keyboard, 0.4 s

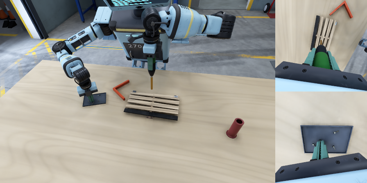R -351 752 702, 0 100 0, 94 0 35, 2. L 32 451 627, -1 100 -1, 24 1 97, 37. Base. Camera 767, -5 70 71, 100 7 0

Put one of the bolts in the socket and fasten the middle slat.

R> d5 r34 w1 i3 e6 j1 x2 L> x37
